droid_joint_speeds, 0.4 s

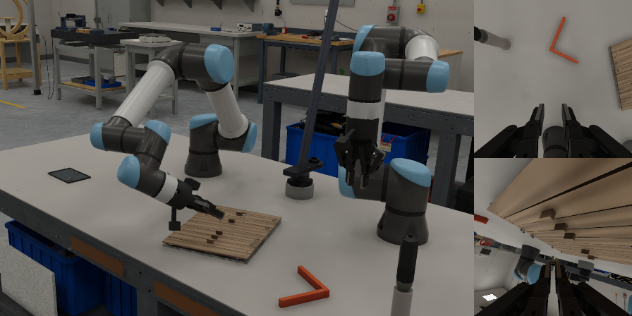R joints 21 44 74 70 49 12, 495 54 94, -75 41 -52, -30 -91 -28, 6. L joints -25 -25 120 96 90 -25, 399 432 271, 1 1 -100, 0 -100 -1, 28. Camera 1555 1042 698, -72 -62 -29, -66 75 3

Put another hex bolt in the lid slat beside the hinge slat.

[0.26, 0.57, -0.94, -0.62, -0.12, 0.43, 0.94, 0.00, 0.00, 0.00, 0.00, 0.00, 0.00, 0.68]
